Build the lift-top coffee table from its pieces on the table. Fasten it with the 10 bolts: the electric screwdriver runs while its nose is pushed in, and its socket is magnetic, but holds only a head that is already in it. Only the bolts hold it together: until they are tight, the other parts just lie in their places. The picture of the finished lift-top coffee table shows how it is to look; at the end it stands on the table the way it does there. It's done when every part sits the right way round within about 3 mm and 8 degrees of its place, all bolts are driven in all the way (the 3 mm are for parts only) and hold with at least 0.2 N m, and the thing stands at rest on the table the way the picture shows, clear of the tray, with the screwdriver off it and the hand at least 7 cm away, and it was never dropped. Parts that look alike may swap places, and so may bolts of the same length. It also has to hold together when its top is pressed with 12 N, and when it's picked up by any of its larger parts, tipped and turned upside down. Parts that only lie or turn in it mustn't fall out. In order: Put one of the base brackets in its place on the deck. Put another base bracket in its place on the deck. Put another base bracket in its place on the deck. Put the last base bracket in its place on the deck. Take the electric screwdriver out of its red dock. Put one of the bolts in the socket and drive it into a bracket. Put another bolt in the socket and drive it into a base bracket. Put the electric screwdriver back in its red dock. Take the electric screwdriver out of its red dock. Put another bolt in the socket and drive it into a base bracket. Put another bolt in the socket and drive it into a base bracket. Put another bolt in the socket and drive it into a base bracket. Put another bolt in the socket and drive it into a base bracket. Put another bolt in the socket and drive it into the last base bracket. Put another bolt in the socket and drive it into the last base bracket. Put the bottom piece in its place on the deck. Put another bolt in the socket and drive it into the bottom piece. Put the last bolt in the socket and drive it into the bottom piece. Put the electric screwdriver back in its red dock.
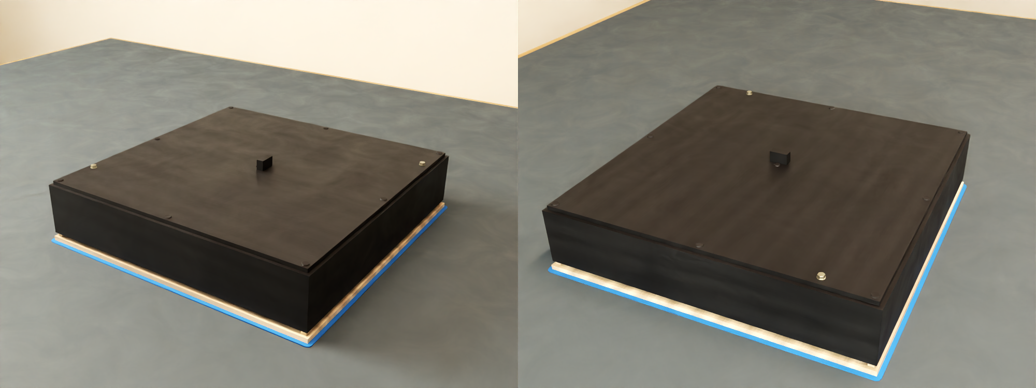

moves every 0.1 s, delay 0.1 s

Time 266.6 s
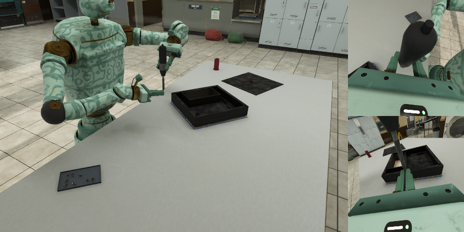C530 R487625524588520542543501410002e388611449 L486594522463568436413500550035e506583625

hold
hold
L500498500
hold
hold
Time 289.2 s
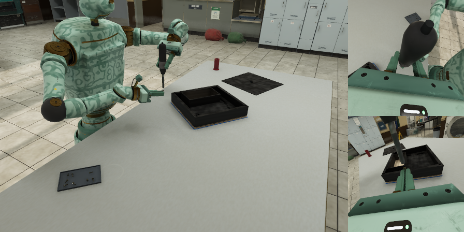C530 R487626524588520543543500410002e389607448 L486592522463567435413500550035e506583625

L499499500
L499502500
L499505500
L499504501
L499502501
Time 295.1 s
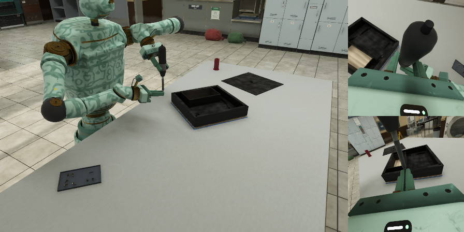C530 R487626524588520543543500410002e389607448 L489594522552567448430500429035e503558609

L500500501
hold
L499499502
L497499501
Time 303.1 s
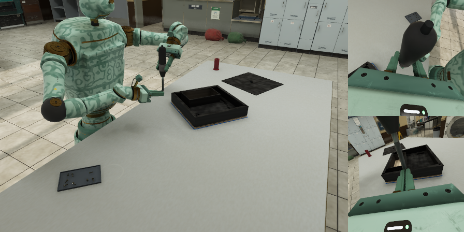C530 R487626524588520543543500410002e389607448 L486595521464567435413500549035e506584625

L500498502500483500500
L500498500499481500500
L501499499500481500500
L502499500500481500500
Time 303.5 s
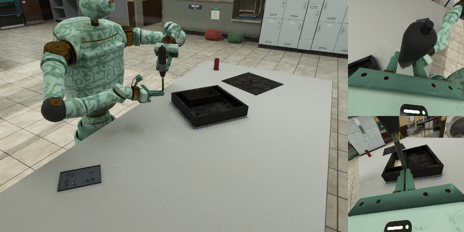C530 R487626524588520543543500410002e389607448 L486595521482567428403500524035e506582629

L502498501500482499500
L500498502500482500500
L500498501500481500500
L501498500500481500500
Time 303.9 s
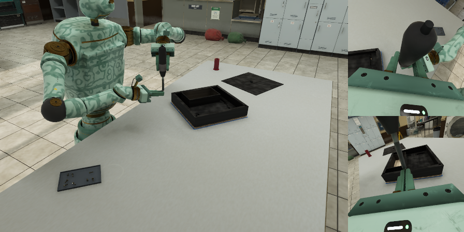C530 R487626524588520543543500410002e389607448 L487595521503567426400500496035e506577629

L502499500500482500500
L502499501500482500500
L501498502500481500500
L499499501500481500500
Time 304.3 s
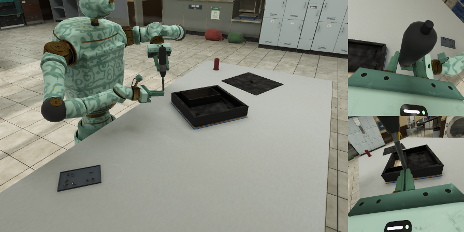C530 R487626524588520543543500410002e389607448 L488595521524567430405500468035e506572625

R499499500 L500499501500481500500
L501499501500481500500
L502499501500481500500
L501499503500482500500
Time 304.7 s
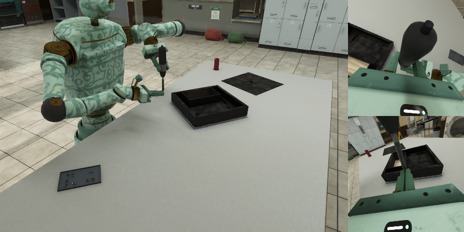C530 R487626524588520543543500410002e389607448 L489595521543567440419500442035e505564616

L500498503500486499500
L499498501501493499500
L499497500
hold
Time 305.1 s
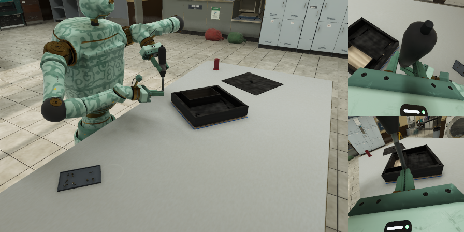C530 R487625524588520543543500410002e389607448 L489595522553567448430500429035e503557609

hold
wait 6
L499497500
hold
hold
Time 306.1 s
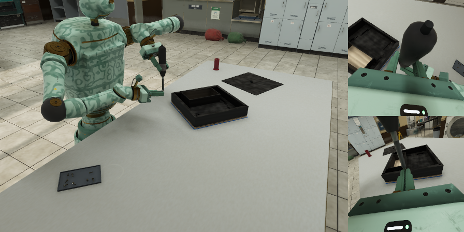C530 R487625524588520543543500410002e389607448 L489594522553567448430500429035e503557609

L500498501
hold
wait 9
L498499500
L497499499
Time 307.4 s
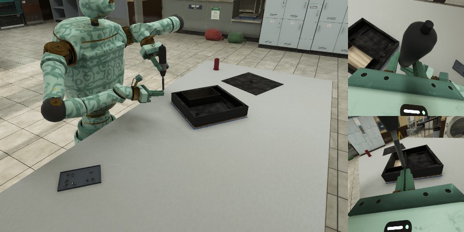C530 R487625524588520543543500410002e389607448 L489594522553567448430500429035e503556609

L497500499
hold
L500500501
L501500502
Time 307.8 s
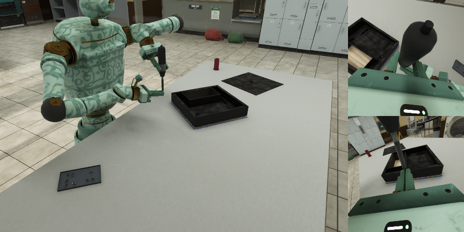C530 R487625524588520543543500410002e389607448 L489594521553567448430500429035e503556608

L500499502
L497499501
L497499500
L500499498
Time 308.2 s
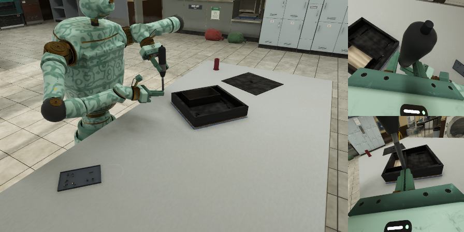C530 R487625524588520543543500410002e389607448 L489595522553567448430500429035e503557609

L500499499500507501500
L498499502499515501500
L497499502499518500500
L497499500500518500500
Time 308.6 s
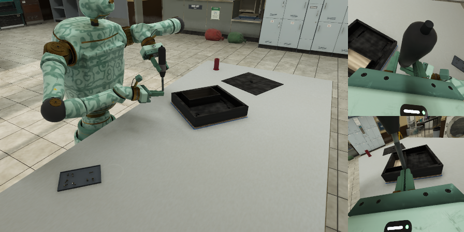C530 R487626524588520543544500410002e389607448 L489595521547567443422500437035e504561612

L497499498500519501500
L499499499499519501500
L499499502499518500500
L497499502500518500500
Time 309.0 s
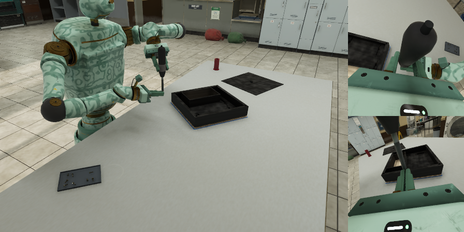C530 R487626524588520543543500410002e389607448 L488595521528567431407500462035e506570622

L497499500500519500500
L498499499500519500500
L499499500500519500500
L499499502500518500500
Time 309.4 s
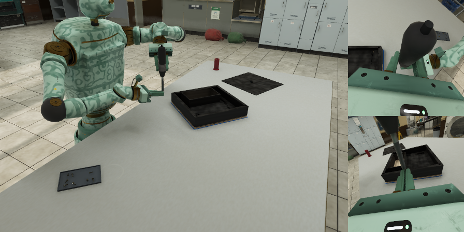C530 R487626524588520543543500410002e389607448 L487595521507567426400500490035e506576628

L498499502499518500500
L496499501499519499500
L497499500500519499500
L499499500500519500500
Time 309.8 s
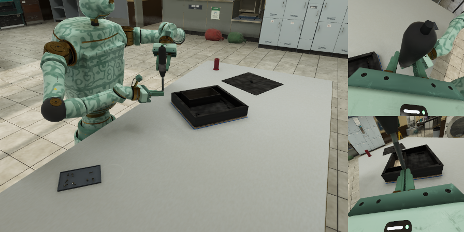C530 R487626524588520543543500410002e389607448 L486595521486567427402500519035e506580630

L499499501500519500500
L498499502500518500500
L498498502500512500500
L499498500
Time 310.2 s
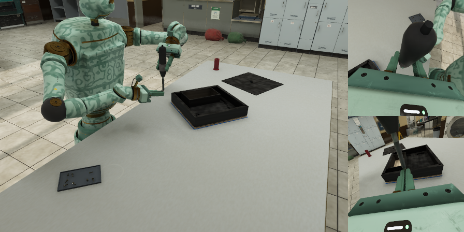C530 R487626524588520543543500410002e389607448 L486595522466567434411500546035e506583626

L499497499
L499497500
hold
hold
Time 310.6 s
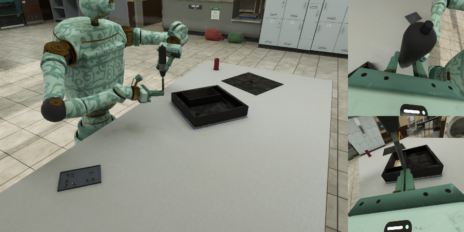C530 R487625524588520543543500410002e389607448 L486594521463567435413500549035e506583625

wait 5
L500498501
L500497501
hold
hold
hold
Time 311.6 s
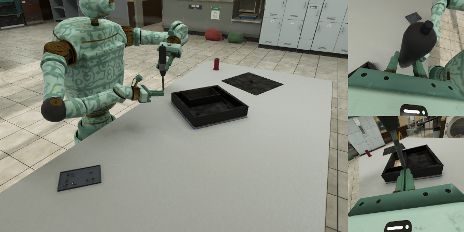C530 R487625524588520543543500410002e389607448 L486594522464567435413500549035e506582626

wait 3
L499498500
hold
L499497501
L499496501
L499495501
L499495501
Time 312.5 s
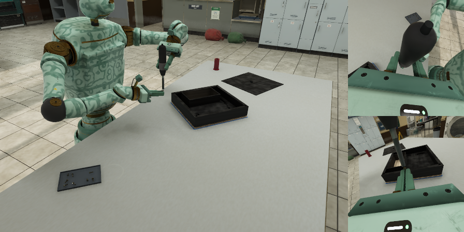C530 R487625524588520543543500410002e389607448 L486593522464567435413500549035e506582625

L499495500
L500496500
hold
L499498501
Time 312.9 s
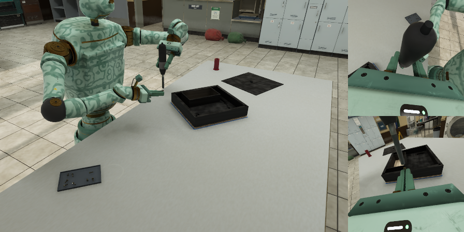C530 R487625524588520543543500410002e389607448 L486592521463567435413500549035e506581625

hold
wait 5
R497500499
R491500497
R483499493
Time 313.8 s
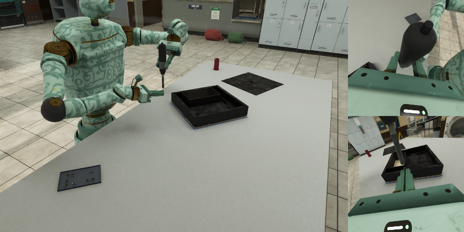C530 R487625524588520543543500410002e389607448 L486592522464567435413500549035e506581625

R475499489
R471500486501500501500
R471502482503501503500
R473504478508503509500
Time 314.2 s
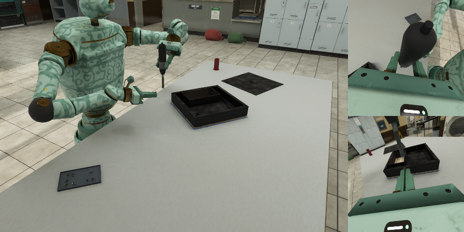C530 R477626519588521542543501410002e378605445 L485592522463567435413500549035e506581625

R477507472515506517500
R479510467519508524500
R480511465521510527500
R481511464521513527500
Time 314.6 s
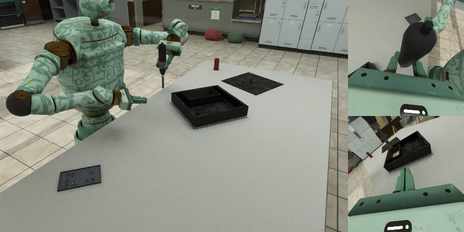C530 R466629507585533541532529410002e363595441 L485592522463567435413500549035e506581625

R480512464521515527500
R480512463520517527500
R481511463519519526500
R480511463518520526500
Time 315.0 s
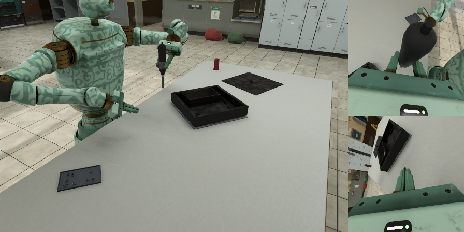C530 R458634491576553537494562422002e354581440 L485592522463567435413500549035e506581625

R479511463517521526500
R479510464516522525500
R479510463515524524500
R480510464513525523500
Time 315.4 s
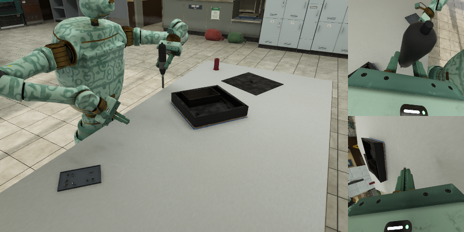C530 R449639475563571531447569450002e346578442 L485592522463567435413500549035e506581625

R480511463512527523500
R479510462511528523500
R478510463509529522500
R478510463508530521500e504495499
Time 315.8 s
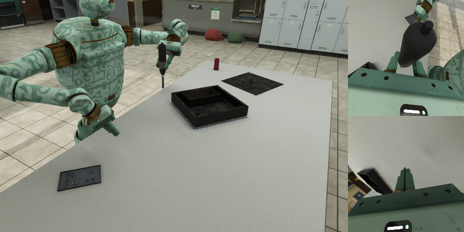C530 R440643459547585524414551491002e344577443 L485592522464567435413500549035e506581625

R479510463506531520500
R479509463504532520500
R479509463502532519500
R479508463501532517500
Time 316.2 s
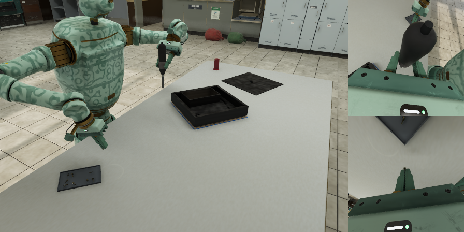C530 R432647444531594516409525532002e345576442 L485591522464567435413500549035e506581625

R478508463499533517500
R478508463497533516500
R481509467496529514500
R485511475496523510500
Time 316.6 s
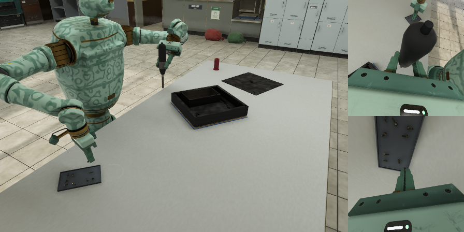C530 R423651428512599507432503573002e349575441 L485592522464567435413500549035e506581625

R492514486497513506500
R496514494
R499511499499501500500
R500508501
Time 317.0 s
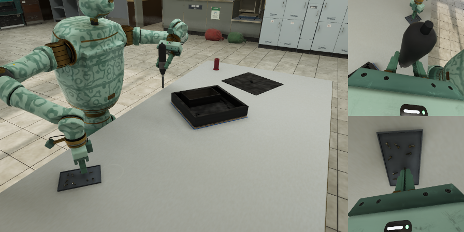C530 R417658419500600501455499589002e353576440 L486592522464567435413500549035e506581625

R500505500
hold
hold
hold
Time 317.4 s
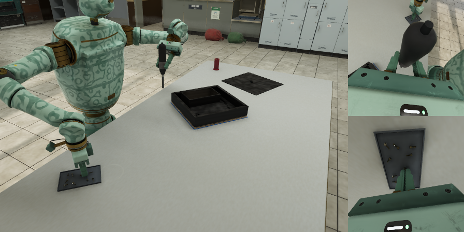C530 R418661419501600501455500589002e354577440 L485592522464567435413500549035e506581625

hold
R500500501500500500514
R500500501500500500507
hold
R499499500
hold
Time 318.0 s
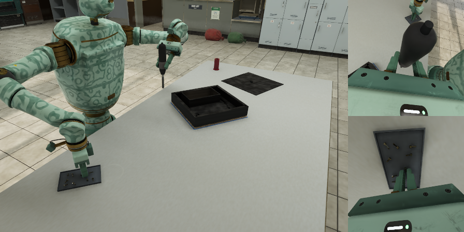C530 R418661419501600501455500589007e354577440 L485592522464567435413500549035e506581625

hold
hold
R500496501
R500493501
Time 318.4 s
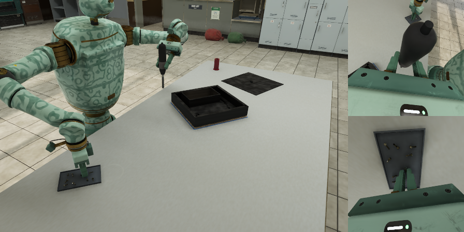C530 R417661419501600501455500589007e354577440 L485592522464567435413500549035e506581625

R499491500
R499489500
R499487500
R499488501
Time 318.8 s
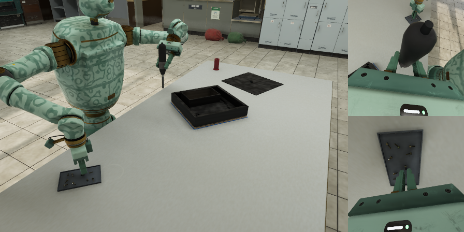C530 R417656419501600500455500589007e353576440 L485592522464567435413500549035e506581625

R499492501
R500495500
hold
hold
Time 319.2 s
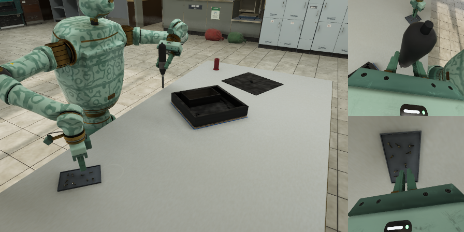C530 R417653419501600501455500589007e351575441 L485592522464567435413500549035e506581625

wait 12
R500499500500500500503
R502499502
R505498504500499500500 L500498501
R509497507500498500500 L500498501499500500500
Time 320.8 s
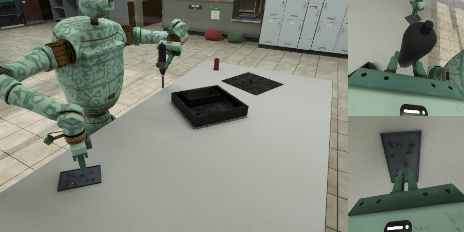C530 R418653419501600501455500589010e352575441 L485592522464567435413500549035e506581625

R512497509500497500500e511495498
R512498508500497500500
R510498506500497500500
R506499504
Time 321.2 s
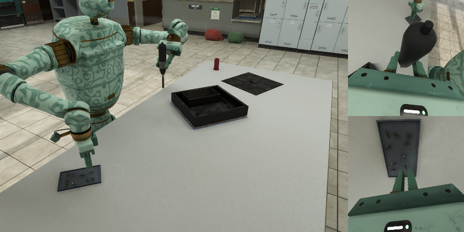C530 R423652422500600501452500588010e356574440 L486591522464566435413500549035e506581626

R502499502
hold
hold
hold
hold
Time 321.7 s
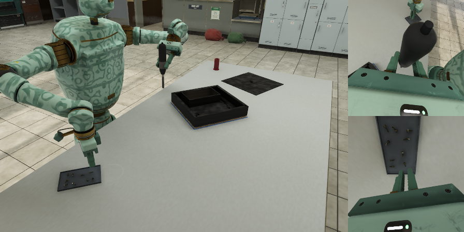C530 R424652423500600501450500587010e357574440 L486591522464566435413500549035e506581626

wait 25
R500500500
R500503500500499500500
R499507500500497500500
R499512501500497499500
R500514501500498499500
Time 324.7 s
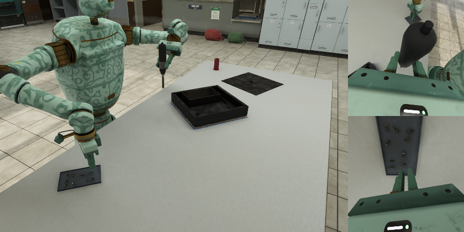C530 R424654423500600501449499586010e358574440 L486591522464566435413500549035e506581626

R500514500
R500510500500499500500
R499506501
R499502501
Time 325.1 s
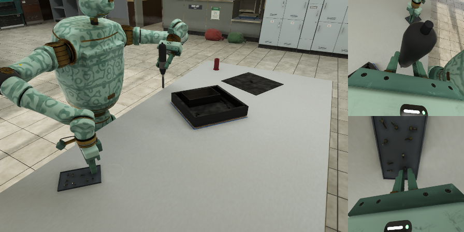C530 R425660423501600501446499584010e360576439 L486591522464566435413500549035e506581626

hold
R500500500
R500500500500500500497
hold
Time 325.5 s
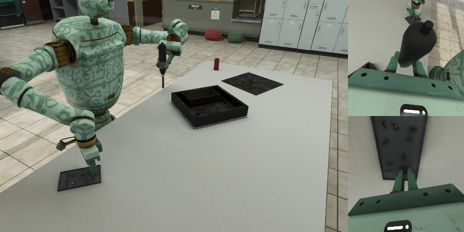C530 R425661423501600501446499584010e360576439 L486591522464566435413500549035e506581626

hold
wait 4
R499501500
R499502500
hold
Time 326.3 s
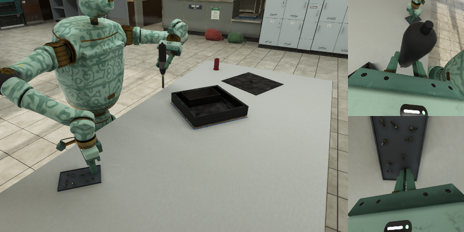C530 R425661423501600501446499584004e360576439 L486591522464566435413500549035e506581626

hold
R499501501500500500495
hold
hold
hold
